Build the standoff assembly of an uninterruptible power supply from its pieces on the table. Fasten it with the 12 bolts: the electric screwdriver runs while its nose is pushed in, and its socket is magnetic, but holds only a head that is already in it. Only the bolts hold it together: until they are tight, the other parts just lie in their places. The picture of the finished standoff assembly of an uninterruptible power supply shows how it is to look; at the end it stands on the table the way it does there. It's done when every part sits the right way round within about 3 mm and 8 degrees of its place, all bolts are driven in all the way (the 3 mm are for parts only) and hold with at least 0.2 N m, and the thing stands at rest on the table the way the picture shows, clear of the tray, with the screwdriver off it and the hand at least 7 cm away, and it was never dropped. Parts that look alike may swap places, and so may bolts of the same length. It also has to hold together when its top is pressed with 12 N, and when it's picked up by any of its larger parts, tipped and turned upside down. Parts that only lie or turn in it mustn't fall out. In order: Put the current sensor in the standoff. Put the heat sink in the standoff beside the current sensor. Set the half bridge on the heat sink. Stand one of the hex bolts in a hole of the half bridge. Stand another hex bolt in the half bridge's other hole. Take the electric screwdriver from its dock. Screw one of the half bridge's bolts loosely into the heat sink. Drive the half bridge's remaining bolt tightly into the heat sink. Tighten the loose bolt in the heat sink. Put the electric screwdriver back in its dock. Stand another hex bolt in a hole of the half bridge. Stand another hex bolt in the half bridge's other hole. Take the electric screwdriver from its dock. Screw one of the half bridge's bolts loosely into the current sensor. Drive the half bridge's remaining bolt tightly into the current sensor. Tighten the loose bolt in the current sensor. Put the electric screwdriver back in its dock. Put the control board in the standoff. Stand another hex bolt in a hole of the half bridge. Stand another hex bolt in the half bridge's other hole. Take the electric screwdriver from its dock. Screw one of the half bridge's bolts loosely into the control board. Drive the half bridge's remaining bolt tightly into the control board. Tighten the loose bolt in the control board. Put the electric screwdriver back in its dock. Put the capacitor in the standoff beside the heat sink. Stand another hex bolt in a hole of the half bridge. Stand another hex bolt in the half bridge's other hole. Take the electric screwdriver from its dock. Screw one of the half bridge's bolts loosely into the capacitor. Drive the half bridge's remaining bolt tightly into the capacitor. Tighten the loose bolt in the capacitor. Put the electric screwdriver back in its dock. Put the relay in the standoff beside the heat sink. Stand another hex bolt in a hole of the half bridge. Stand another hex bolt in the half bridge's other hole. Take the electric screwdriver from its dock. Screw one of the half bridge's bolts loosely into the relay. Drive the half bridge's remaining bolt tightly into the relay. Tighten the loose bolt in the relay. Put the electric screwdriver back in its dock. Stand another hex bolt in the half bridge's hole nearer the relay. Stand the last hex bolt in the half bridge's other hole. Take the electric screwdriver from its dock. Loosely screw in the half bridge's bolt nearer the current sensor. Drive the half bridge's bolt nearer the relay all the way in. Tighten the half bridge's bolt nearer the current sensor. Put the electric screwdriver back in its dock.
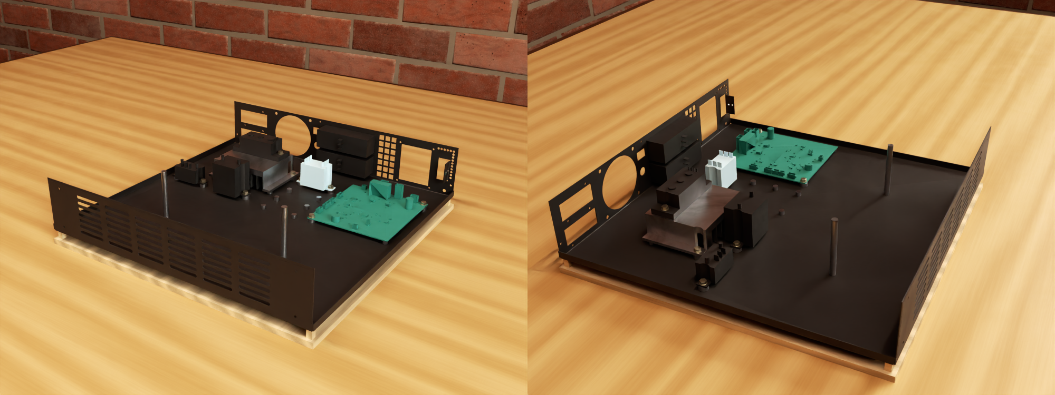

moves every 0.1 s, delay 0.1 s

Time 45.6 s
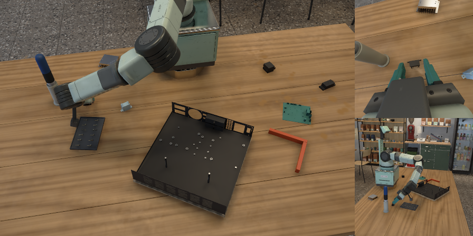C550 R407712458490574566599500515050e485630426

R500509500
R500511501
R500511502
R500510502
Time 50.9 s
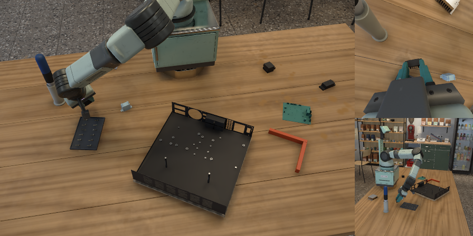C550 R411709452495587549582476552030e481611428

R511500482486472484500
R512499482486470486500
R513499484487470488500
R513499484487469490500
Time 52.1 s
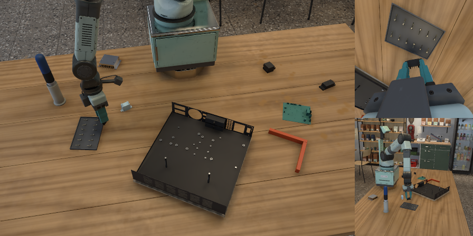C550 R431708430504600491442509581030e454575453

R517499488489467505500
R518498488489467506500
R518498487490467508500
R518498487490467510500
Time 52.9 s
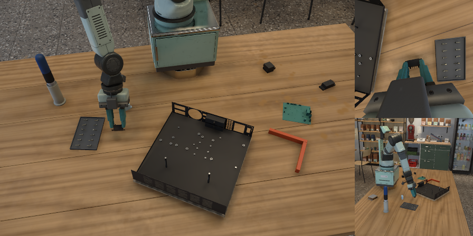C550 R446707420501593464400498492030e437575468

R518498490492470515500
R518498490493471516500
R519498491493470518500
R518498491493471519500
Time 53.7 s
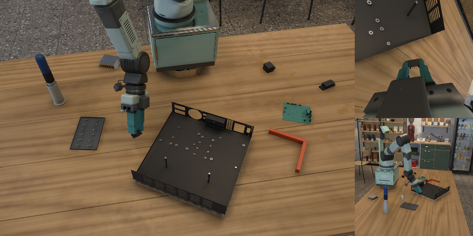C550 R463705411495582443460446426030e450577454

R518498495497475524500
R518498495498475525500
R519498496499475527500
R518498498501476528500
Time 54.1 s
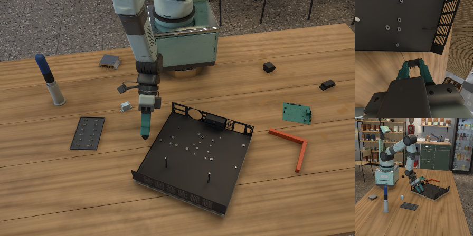C550 R471704409489576436513437423030e468578444

R518498500502477528500e553505487
R519499501503477529500
R518499501505478529500
R518498501505479529500e559506500
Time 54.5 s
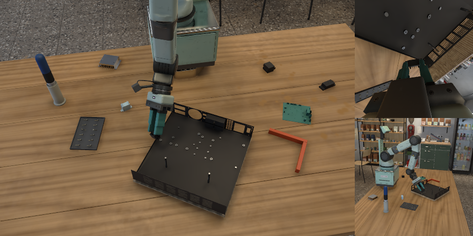C550 R479703409481572434563457435030e492580438

R518500502505480529500
R515507502506482526500e559518503
R512513501505486520500e556524505
R507516501503493511500e543526503
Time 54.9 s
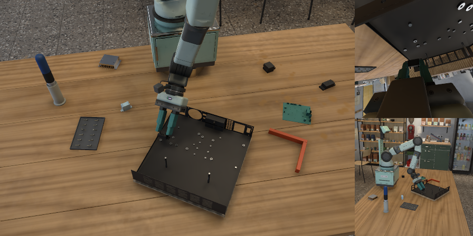C550 R486705410472568432590494456030e518585439

R502514501501498504500e527522501
R500508500
hold
hold
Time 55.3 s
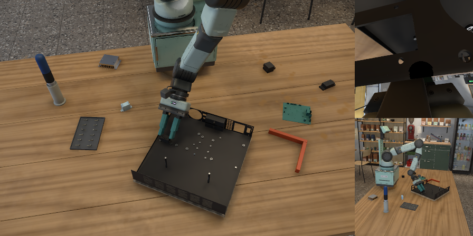C550 R487710410470567432592500460030e531594440

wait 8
R500501500
R500503500
R500504501
R500504501
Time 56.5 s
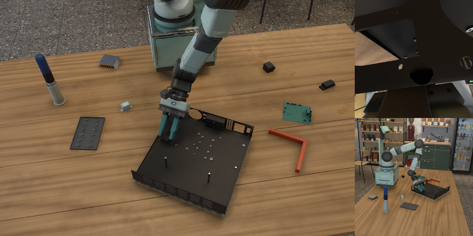C550 R487710410470567432592500460030e531594439

R500504500
R500504500
R500504500
R500504500
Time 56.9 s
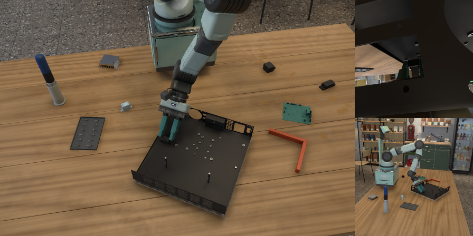C550 R487712410470567432592500460030e531596439

R500504500
R500500500
hold
hold
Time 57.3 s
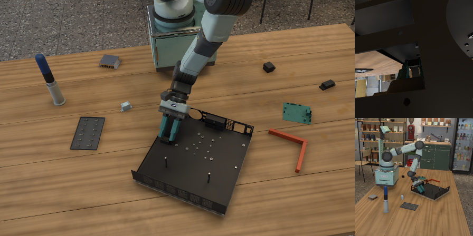C550 R487713410470567432592500460030e531597438

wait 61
R500500500500500500514
R500500500500500500511
hold
hold
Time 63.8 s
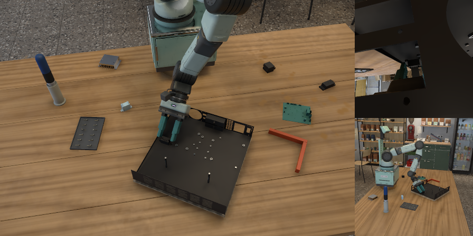C550 R487713410470567432592500460040e531597438

hold
R500497501
R501493502
R500487505501500499500
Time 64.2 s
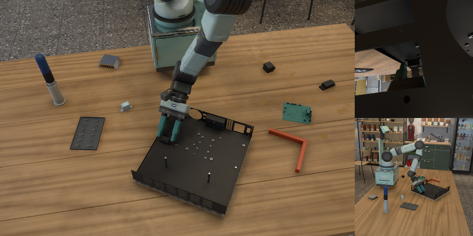C550 R487712410470567432592500460041e531597439

R498480508502501497540
R486482512506507490540
R470490516513514482540
R461496519517518477533e413455505
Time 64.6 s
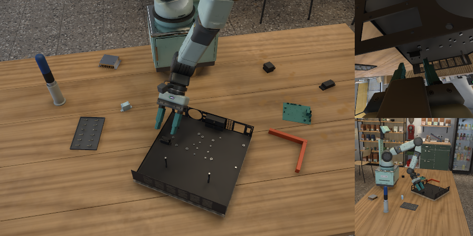C550 R485705414472572437590496456056e525586441

R459500520518520477500
R457501522517523480500
R456500526515526482500
R458500530512527484500
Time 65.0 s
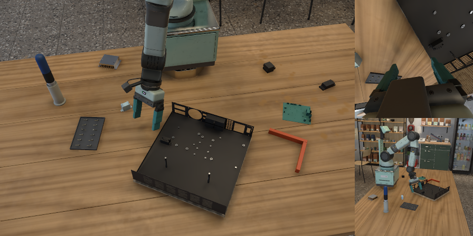C550 R467705423484592464568484428089e489570445

R459500533509528487500
R462499534506528490500
R462499536504529492500
R465500536502529494500
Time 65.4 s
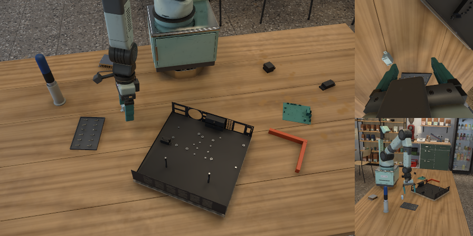C550 R449705437492598483528486405089e461566457

R466500539501530494500
R470500540501529495500
R471500543501531495500
R476500543501531495500
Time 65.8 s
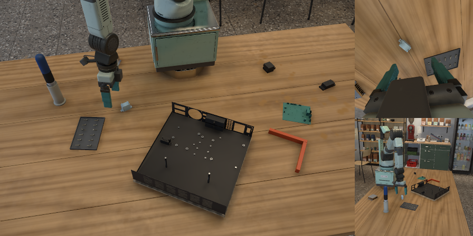C550 R434704454495599488483487402089e444565471

R477500546501532496500
R481499546501531496500
R484499549501532496500
R487499550502532496500
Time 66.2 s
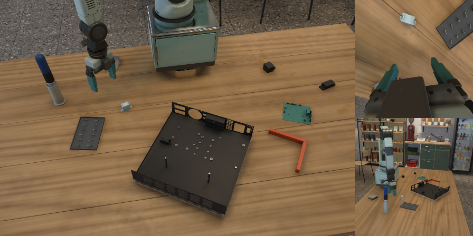C550 R424704474497600491439491422089e433565488

R489500550502532497500
R491499551502533497500
R494499551502533497500
R499499552503534498500
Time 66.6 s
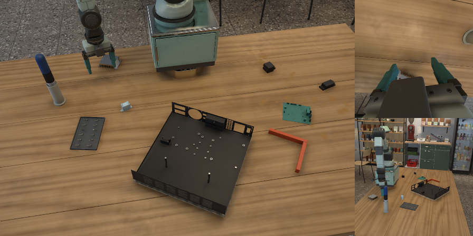C550 R420704493498600494411496455089e428564505

R503499552503534498500
R504505544502529498500
R504515534502523499500
R503520522502515500500e485519518
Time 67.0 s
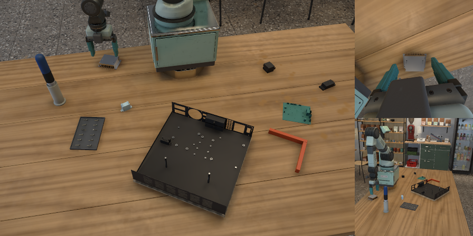C550 R420704517500600498400500509089e427564520

R501518508501505500500
R500512501
hold
hold
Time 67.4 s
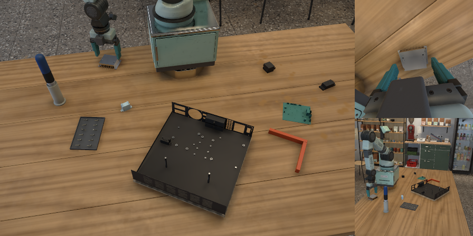C550 R421712523501600500403501523089e421571525

R500500500
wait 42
R500501500500500500494
R500506500500501500500
R500511499
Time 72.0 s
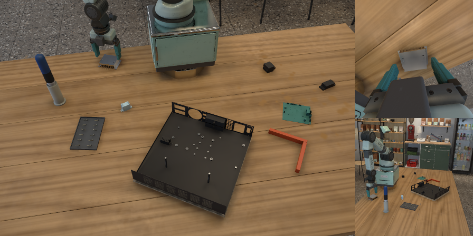C550 R421712523501600500402501522089e421572525

R499513499
R499512499
R499510499
R500508499500501500493
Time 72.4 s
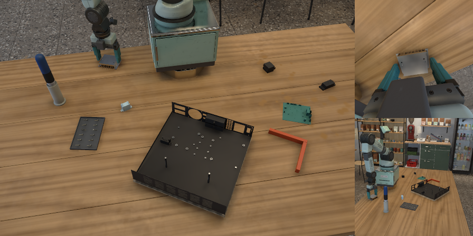C550 R420717522501600500403501523083e417577525

R500504500
R500502500500500500493
hold
R499500500500500500493
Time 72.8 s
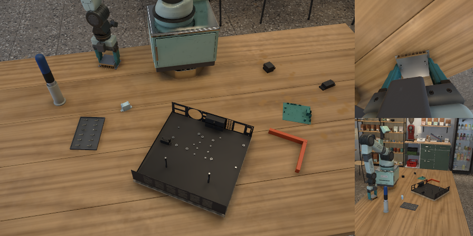C550 R421719522501600500403501524070e416579525

hold
R500500500500500500493
hold
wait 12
R500496500
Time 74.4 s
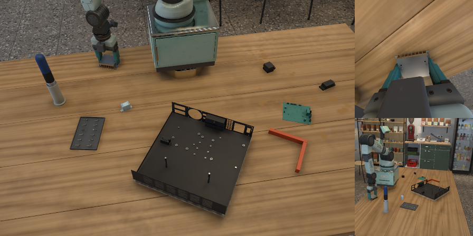C550 R420719522501600500403501524070e416579525

R500490500
R499481494500496500500
R499473485500490500500
R498477470500481500500
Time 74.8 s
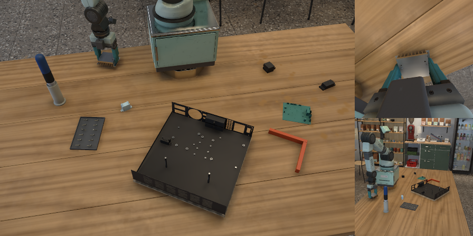C550 R420713520501600500402501519070e419575524

R495488456500473500500
R497495449500468500500
R501497448500467500500
R506497448500468500500
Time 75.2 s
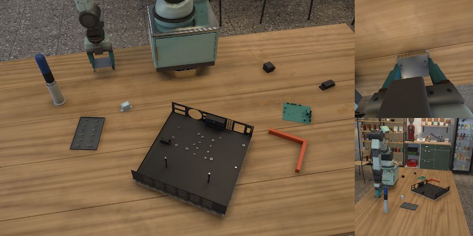C550 R419708501501600500403501478070e424568505

R510497448499468500500
R513497450499469500500
R516496449500469500500
R519496451500470500500
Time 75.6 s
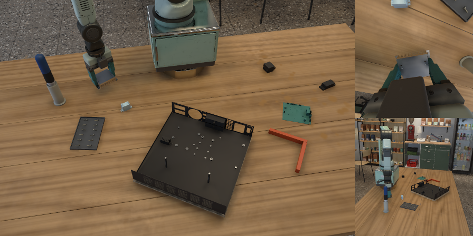C550 R424707479501600500425501434070e431568486

R522497453499470500500
R525497455499470500500
R528497457500470500500
R530497460500471500500
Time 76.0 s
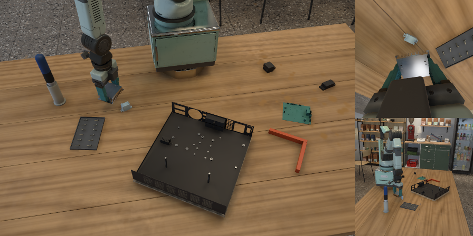C550 R434706458500600500463500407070e443567470

R533497461500471500500
R537498463500471500500
R538498465499472500500e533500478
R542497467499472500500
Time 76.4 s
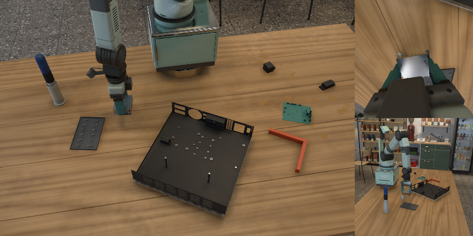C550 R449705441500600501507501400070e455567460

R542497469500473500500
R543498472500473500500
R545499475500473500500
R547499476500472500500
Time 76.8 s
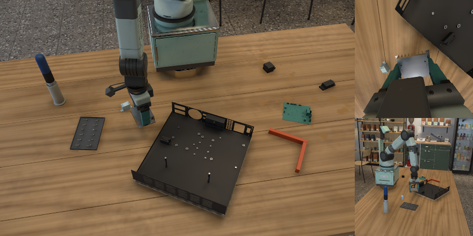C550 R466704430500600500542501409070e470567452

R548498479500473500500
R550497482500474500500
R550497486500474500500
R546502488500477499500
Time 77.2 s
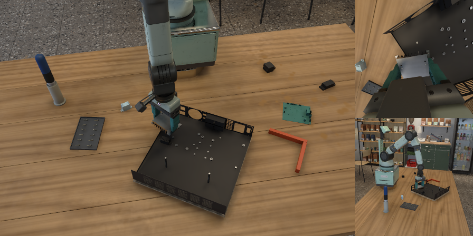C550 R487703420499600500576501435070e484568447

R538509491500481499500
R526514494500487500500
R510516497499495500500
R502512499
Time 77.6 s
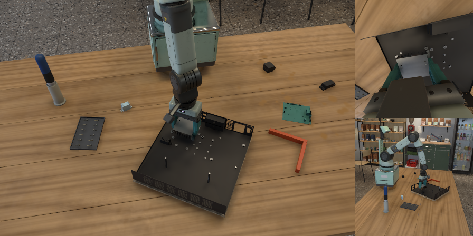C550 R504708416499600500592501460070e494572444

R500505500500500500500
hold
hold
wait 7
R500500500
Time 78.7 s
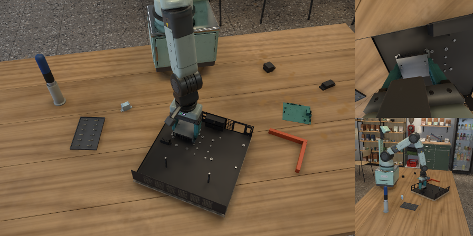C550 R504710416499600500592501460070e495574442

R500502500
R501503500
R501503500
R500503500
R500504500
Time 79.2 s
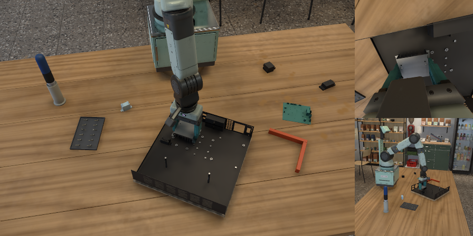C550 R504711416499600500592501460070e495575441

R500504500
R500503500
R499503500501500499500
R499503500
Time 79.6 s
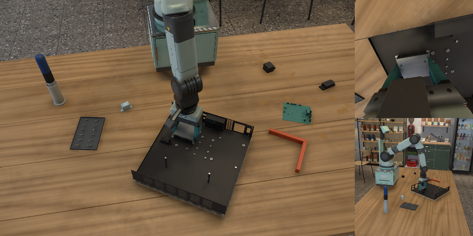C550 R505713416499600500592501460070e496577440

R500503500500500500500
R501502500
R500502501
R500503501
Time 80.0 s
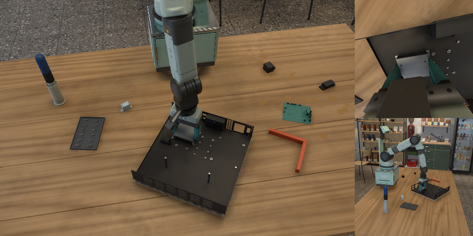C550 R504714416500600501592500460070e495578439

R500500500
hold
hold
hold
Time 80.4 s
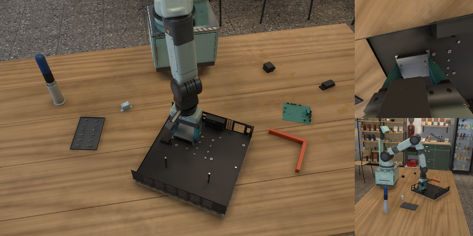C550 R504714416500600501592500460070e495578439

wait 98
R500500500500500500514
R500500500500500500511
hold
hold
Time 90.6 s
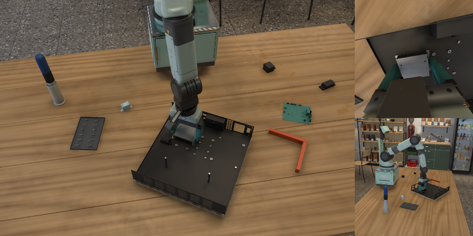C550 R504714416500600501592500460083e495578439

hold
R500497500
R500493500
R501487501
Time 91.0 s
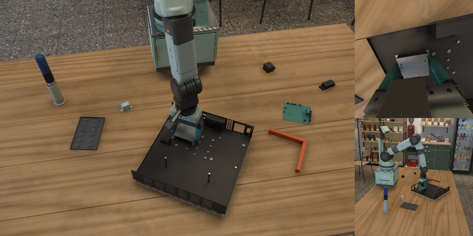C550 R504714416500600500592500460081e495578439

R504480502500500500493
R514477505500502500500
R529476512500504500493
R539479517500505500493
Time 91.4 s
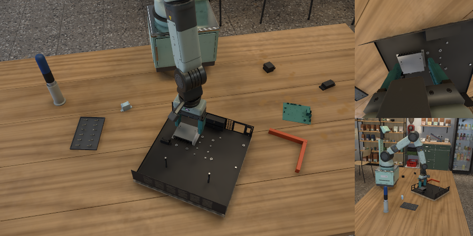C550 R509705418500600500591500458073e496571444

R543483519500506500500
R546486521501507500493
R545488522501506500500
R545491521500506500493
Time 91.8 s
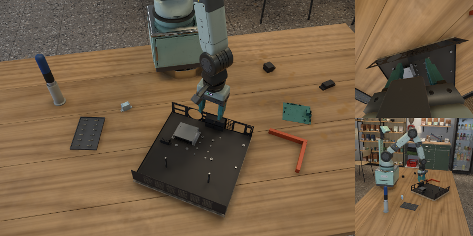C550 R528697426500600501587501450060e509564452

R546493521500506500500
R545494521500506500493
R546495521500506499500
R545497521500507499497e532500518
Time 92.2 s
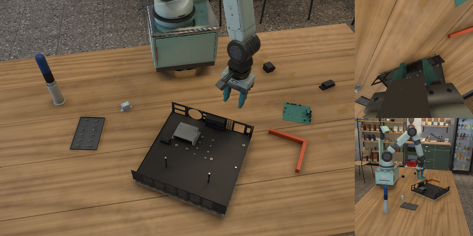C550 R546694435499600500582501443046e524561460

R547497521500507500500
R546498521501506500500
R545499521501506500500
R547500521500506500500
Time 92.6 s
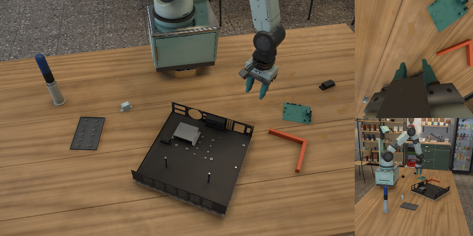C550 R568693445500600501575501434043e537562468

R548500521500506500500
R547501521500507500500
R548501521500507500500
R546502521500506499500
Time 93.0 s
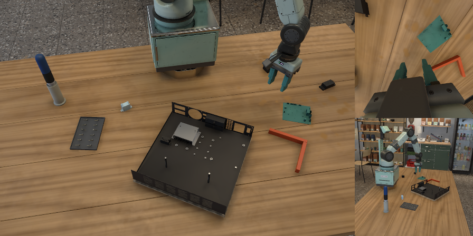C550 R589693454499600500568501427043e550566476

R547502521500506499500e526514521
R547504521500506500500
R546505521500506500500
R545506520500506500500
